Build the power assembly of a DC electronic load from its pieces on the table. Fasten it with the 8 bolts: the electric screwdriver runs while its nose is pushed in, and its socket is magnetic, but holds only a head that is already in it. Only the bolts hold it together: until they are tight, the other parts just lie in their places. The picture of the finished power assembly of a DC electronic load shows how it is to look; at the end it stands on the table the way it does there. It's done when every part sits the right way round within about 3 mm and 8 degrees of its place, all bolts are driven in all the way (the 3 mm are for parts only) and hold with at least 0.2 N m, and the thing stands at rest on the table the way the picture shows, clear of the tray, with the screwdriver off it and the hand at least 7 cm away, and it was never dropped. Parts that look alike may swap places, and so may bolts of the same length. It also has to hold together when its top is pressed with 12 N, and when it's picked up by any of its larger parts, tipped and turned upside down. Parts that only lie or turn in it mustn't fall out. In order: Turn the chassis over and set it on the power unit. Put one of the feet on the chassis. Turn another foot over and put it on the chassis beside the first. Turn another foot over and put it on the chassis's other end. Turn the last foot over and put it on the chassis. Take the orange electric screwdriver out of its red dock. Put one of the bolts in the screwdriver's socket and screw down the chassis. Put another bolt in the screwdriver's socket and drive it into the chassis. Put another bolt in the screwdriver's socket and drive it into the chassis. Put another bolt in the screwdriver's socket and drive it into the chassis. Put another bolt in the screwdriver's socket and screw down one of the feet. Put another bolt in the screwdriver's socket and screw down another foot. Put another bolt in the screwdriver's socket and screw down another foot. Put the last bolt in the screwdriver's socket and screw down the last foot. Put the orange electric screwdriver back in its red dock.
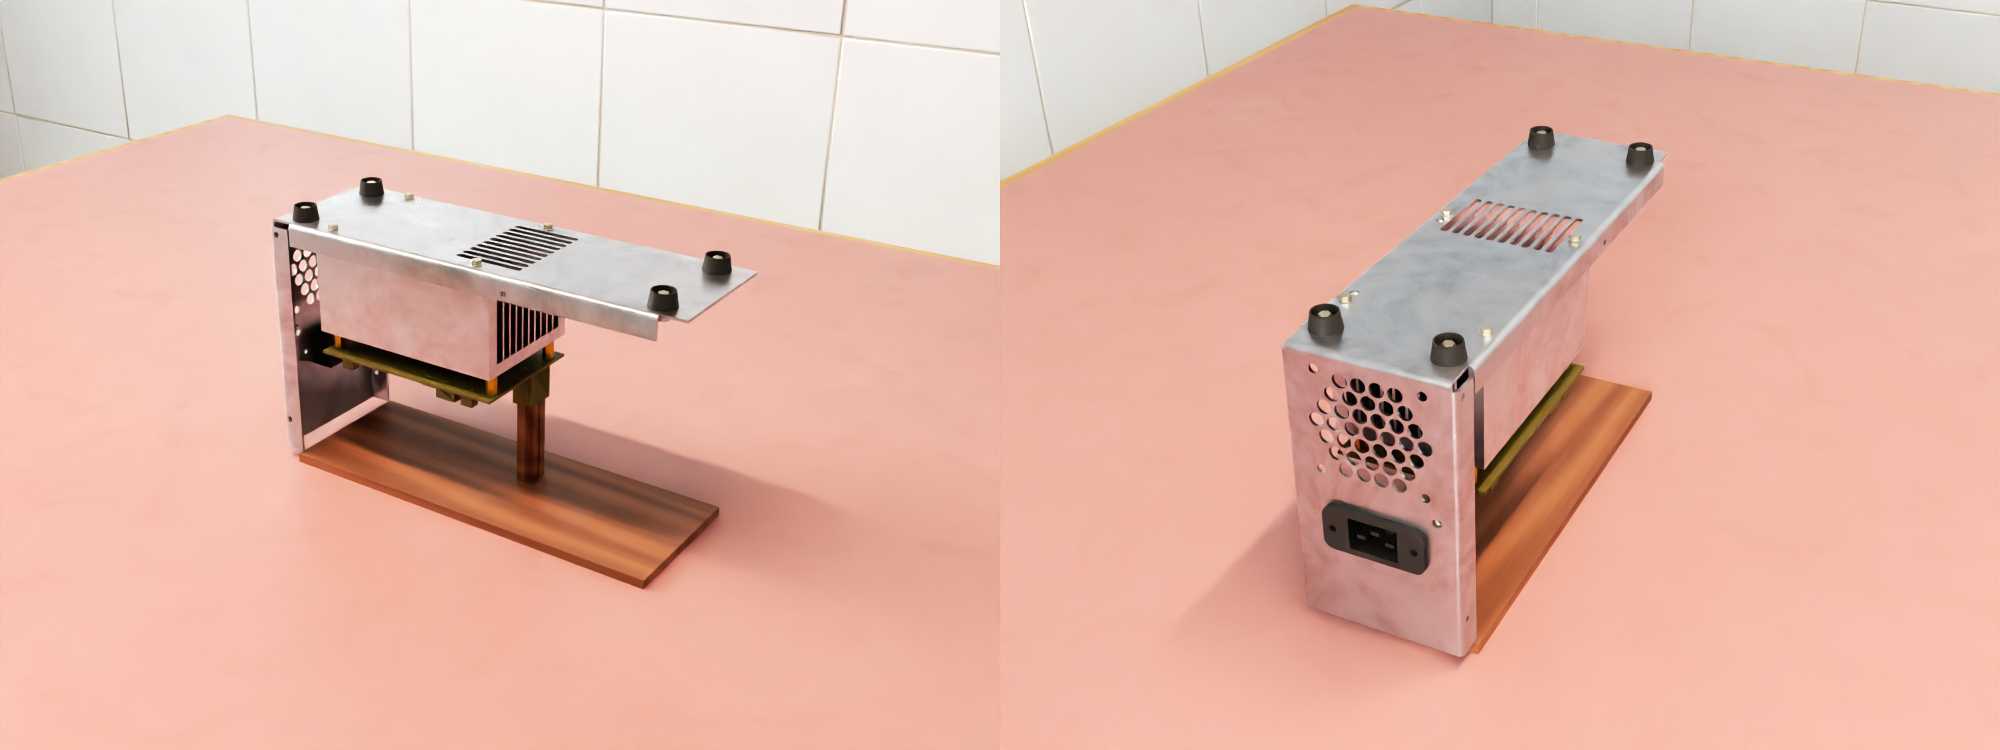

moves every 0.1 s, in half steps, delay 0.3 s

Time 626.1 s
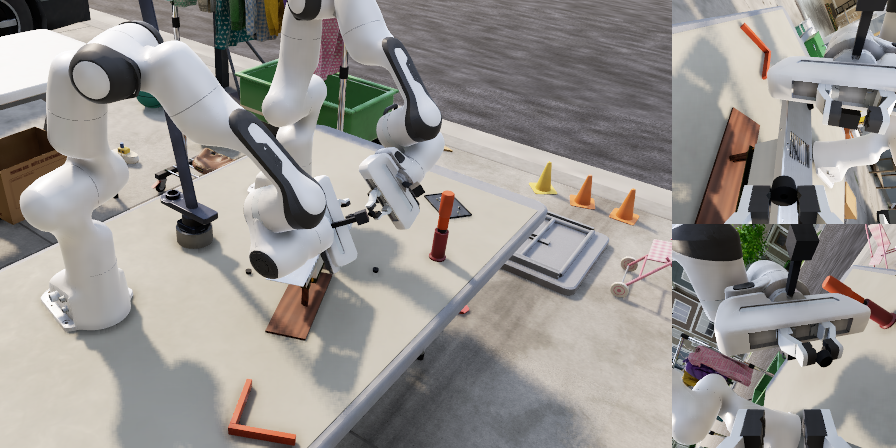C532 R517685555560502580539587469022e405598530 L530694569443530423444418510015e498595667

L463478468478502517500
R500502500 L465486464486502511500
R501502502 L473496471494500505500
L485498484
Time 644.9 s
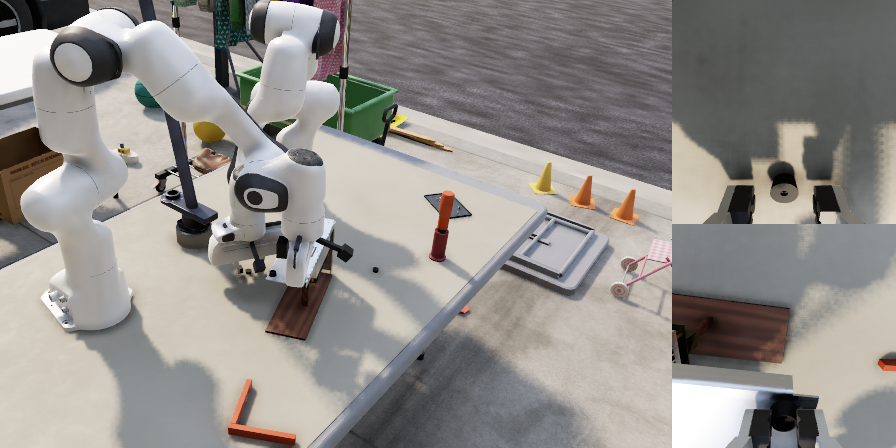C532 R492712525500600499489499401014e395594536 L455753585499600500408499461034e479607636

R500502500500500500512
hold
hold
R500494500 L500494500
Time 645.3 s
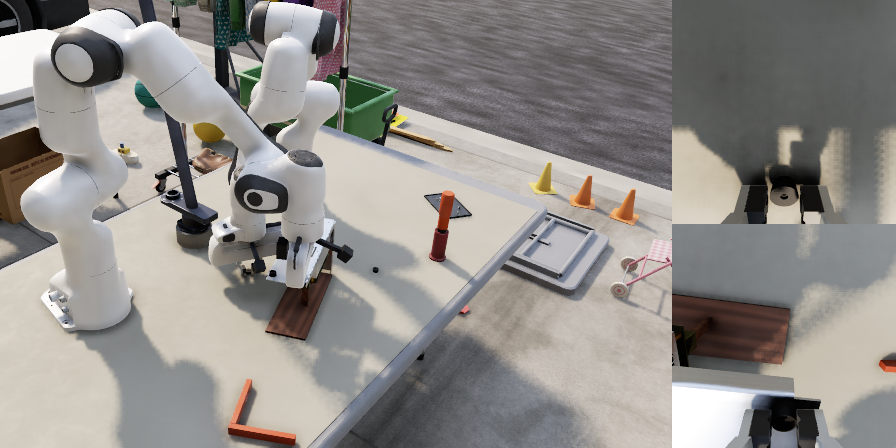C532 R492712525500600499489499401017e395594536 L455753585499600499408499461016e479607635

R503470500503500498500 L498472501
R506450505508500494496 L498446501
R513448513517500487500 L500422500
R515462519527500482500 L502408499
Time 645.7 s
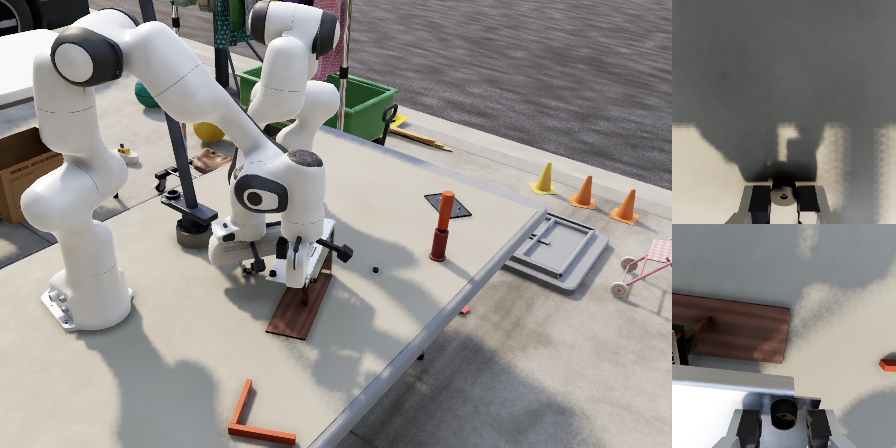C532 R492712525500600499489499401026e395594536 L455752585499600499408499461015e479607635

R516472521531502478500 L503398498
R517478522532502476500 L507396500501500502500
R517480522532500476500 L514396499495500506500
R520478523530500477500 L528404497486498511500
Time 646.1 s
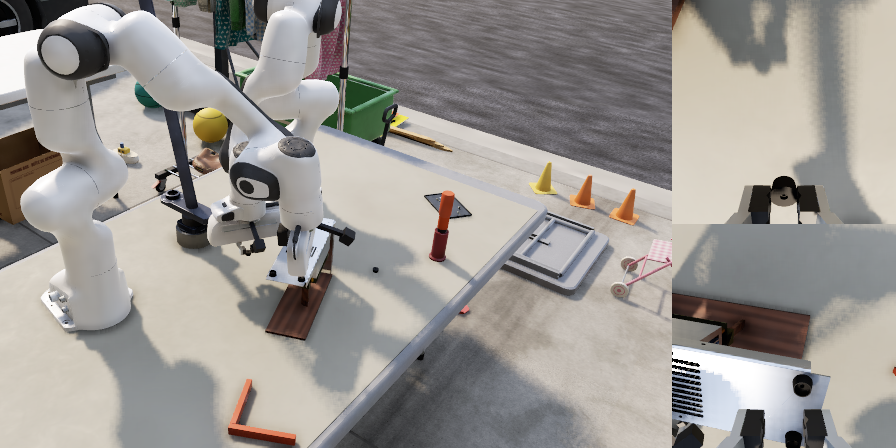C532 R494702528510599513490514402022e389592539 L455736585499600498408498461015e480598650

R521476521530500477500 L543422490478498517500
R520478523532500476500 L555440483473500521500
R519480521533500477500 L558458481471500522500
R517480522533500477500 L558466481471498522500
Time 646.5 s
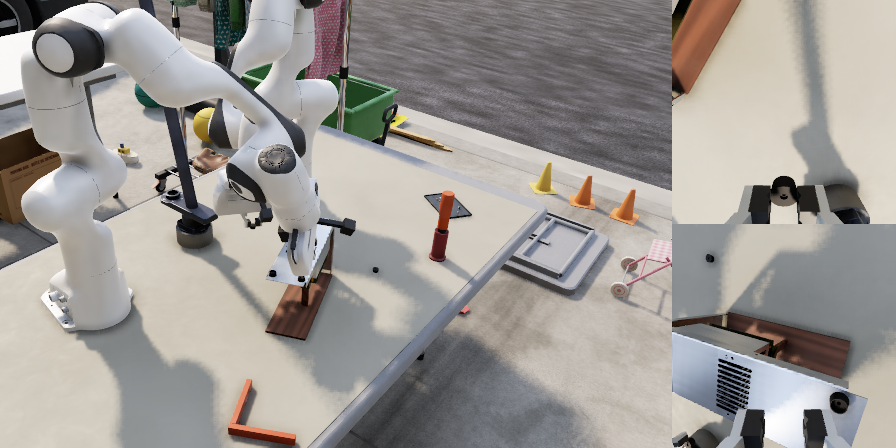C532 R498698532526590535494537407022e387592539 L459716585493599490408490461015e471592674

R517480522533500477500 L559472482471498522500
R519478521533502477500 L559470482470500520500
R519476521531502478500 L557472482470500520500
R517476519530500477500 L555472483471498522500
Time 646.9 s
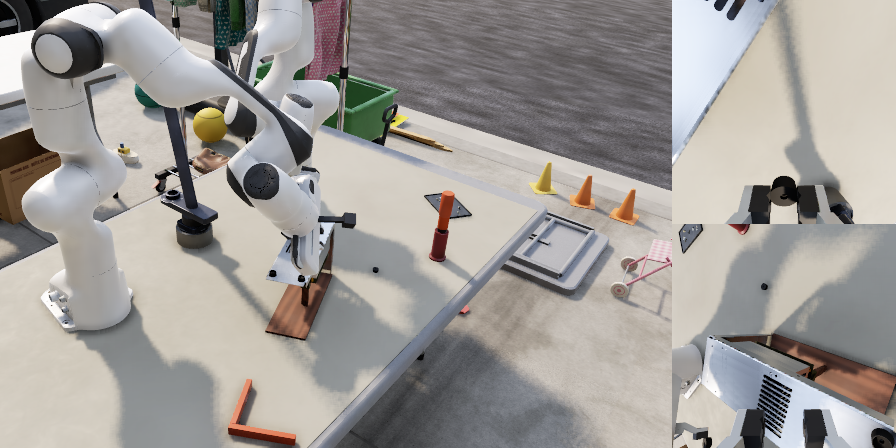C532 R502693537540574554503558419022e387592539 L471707581477593470412467466015e472591684

R517476519532500476500 L556472485471498522500
R517478519533500477500 L559470482470500523500
R519476518533500477500 L559470482470500523500
R518476517533500477500 L559470482471500522500
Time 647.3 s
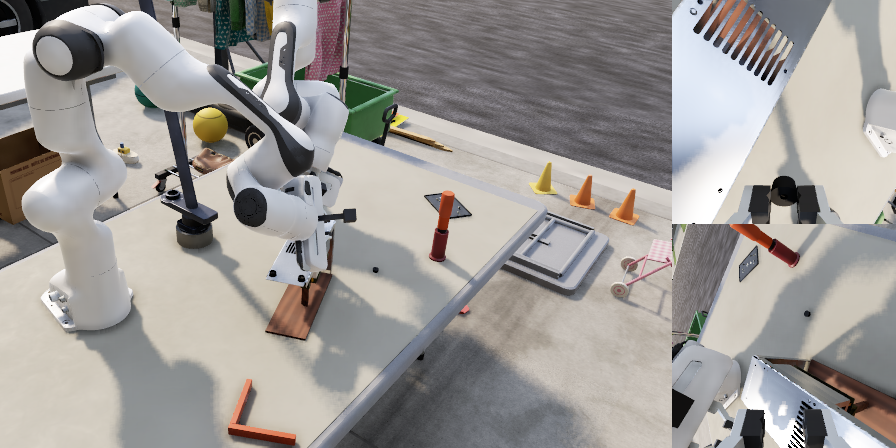C532 R505688541551553568514573433022e389592537 L483701578464579451419447475015e477590686

R518476517533500477500 L559468485471500522500
R519478521531500478500 L559468485470500523500
R527480532530500480500 L559468488470500523500
R533484540525500483500 L557468486470500523500
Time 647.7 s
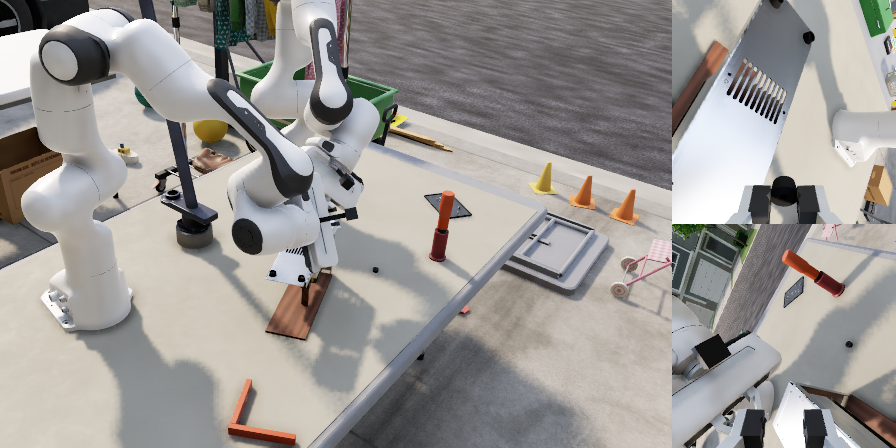C532 R509683545558527577527583451022e393593535 L495695574452560436428431489015e481591687

R533490543516498488500 L557468486470500523500
R524496535 L559470485470500523500
R513498520 L559470485470500523500
L557470482470500523500
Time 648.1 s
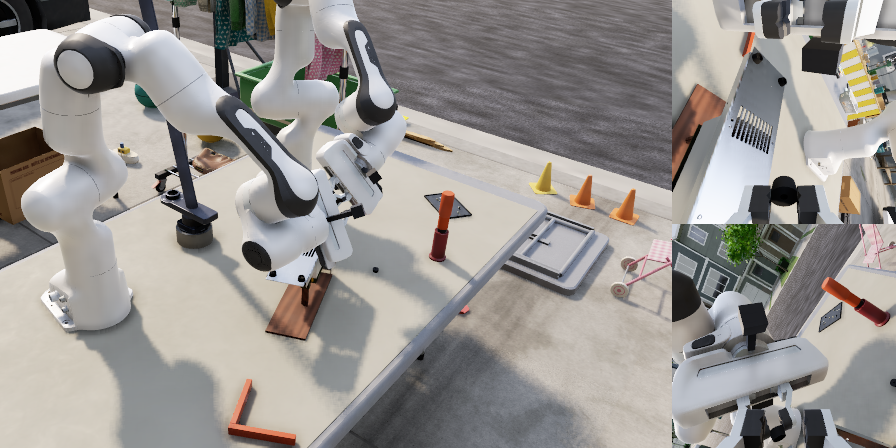C532 R515679552560504580538586467022e399596532 L507689571444537426440420505015e485591683

R500502500 L544472472471500522500
L526476462477500520500
L501484459485500514500
L488494464
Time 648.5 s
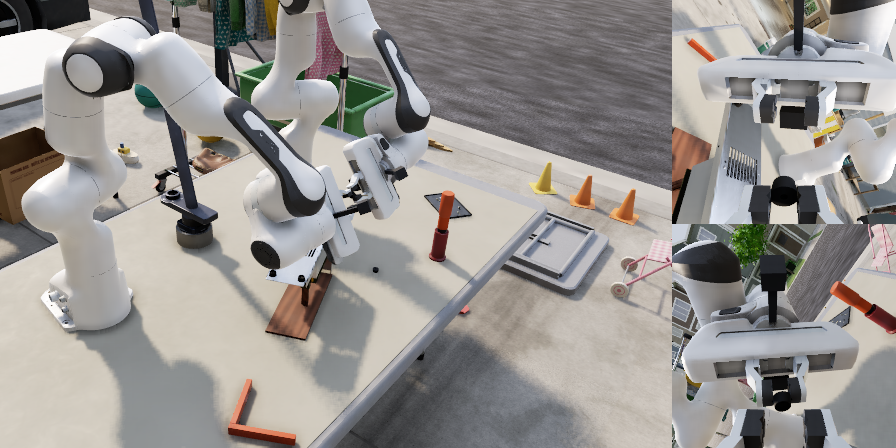C532 R518679555559502580540586469022e402597532 L520682568441511420453415523015e491592673

L486500478
hold
hold
hold
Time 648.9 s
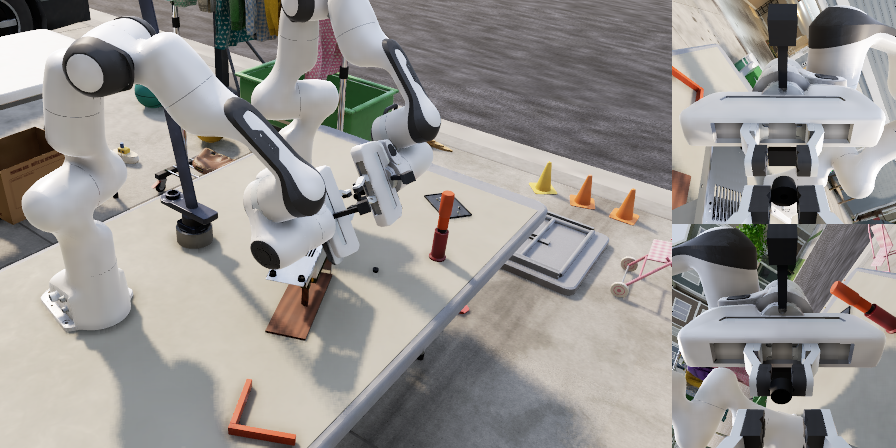C532 R518679555559502580540586469022e402597532 L520680560440499420460414531015e494595664

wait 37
R502498503
R506498505
R507500510
R506502508
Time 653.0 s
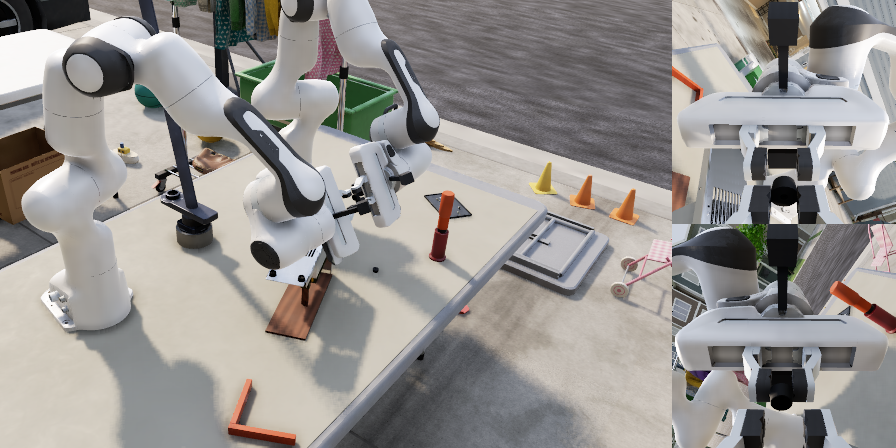C532 R518679555559502580540586469022e402597532 L520680560440499420460414531015e494595664

R503500508
R504498505
R502498506
hold
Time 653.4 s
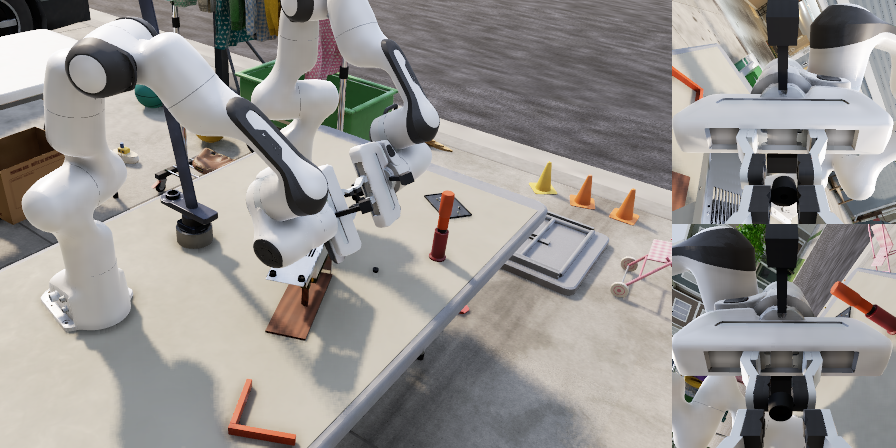C532 R519679557559502580540586469022e403597533 L520680560440499420460414531015e494595664

R501500504
R502500503
R504498505
hold
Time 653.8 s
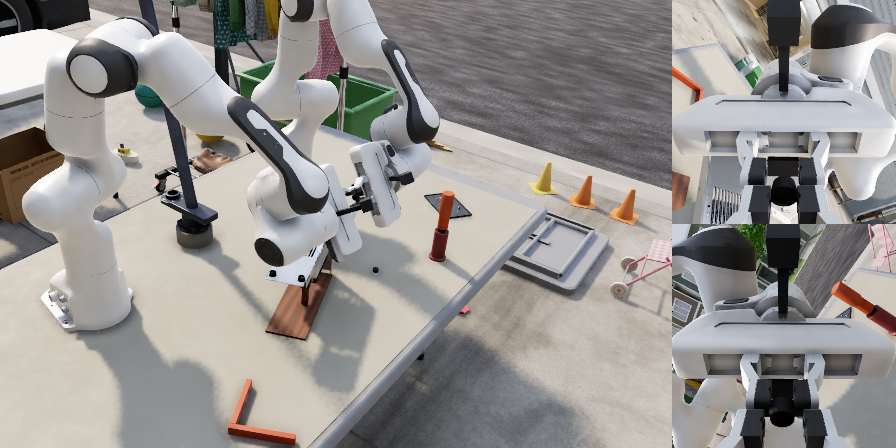C532 R519679558559502580540586469022e403597533 L520680560440499420460414531015e494595664

hold
R500500500500500500478
hold
hold
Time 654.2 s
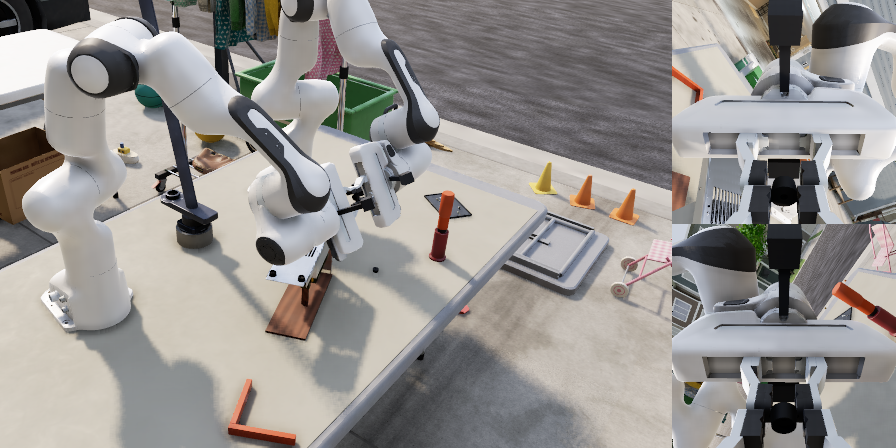C532 R520679558559502580540586469022e403597533 L520680560440499420460414531015e494595664

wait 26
L500500500500500500514
L500500500500500500509
hold
hold
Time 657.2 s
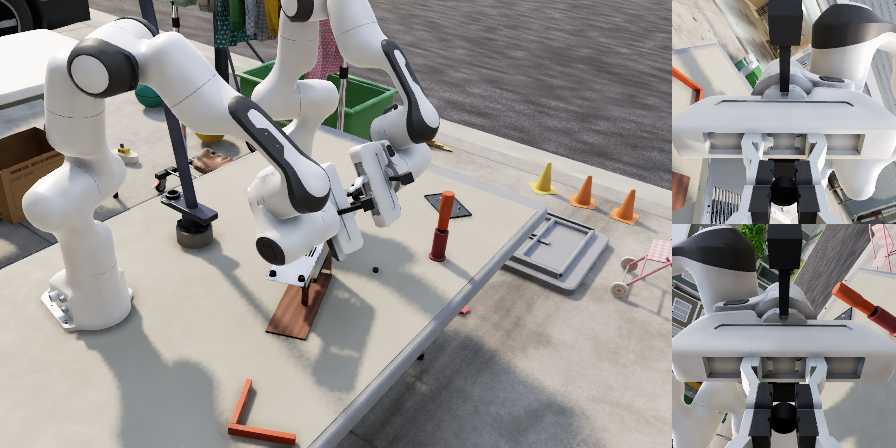C532 R520679558559502580540586469014e403597533 L520680560440499420460414531015e494595664

hold
hold
hold
R488502491498500501500 L509500511
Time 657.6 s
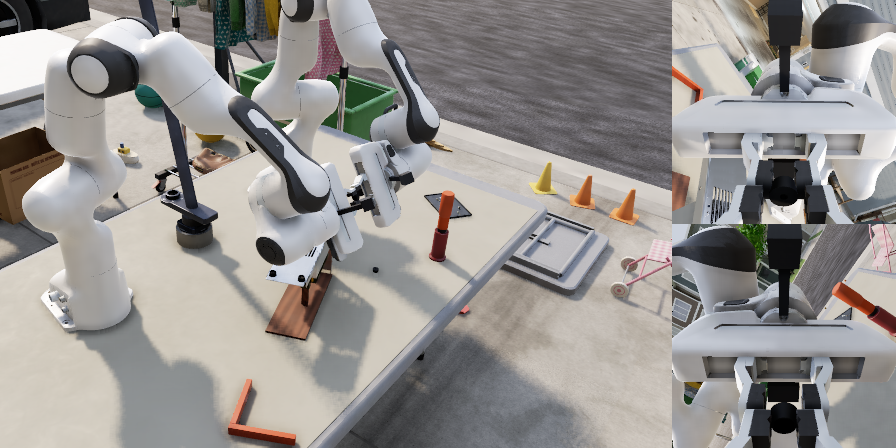C532 R520679558559502580540586469014e403597533 L520680560440499420460414531024e494595664

R472504476495500504500 L519502528502500499500
R466508478487502510500 L531500547506500495500
R470514500478500517500 L538500559514500489500
R474516522471498522500 L543500566521500484500
R478520530468500524500 L543504566525500481500
R478520534465500524500 L544504567529500478500
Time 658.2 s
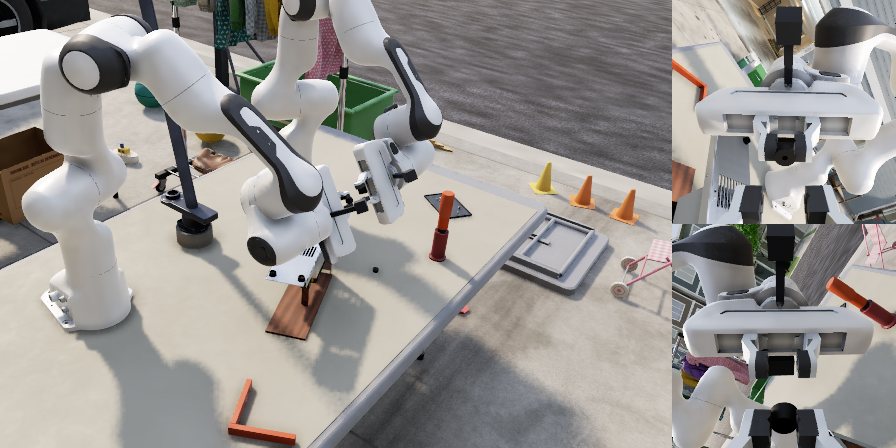C532 R515680555560507580537586465014e399596534 L523680565440501420459414529024e494594667

R480522536465500524500 L541504570530502477500
R480522536467500523500 L541502570530502477500
R480522533468500524500 L544502567530500477500e483498556
R479518531468500524500 L547504568532500476500
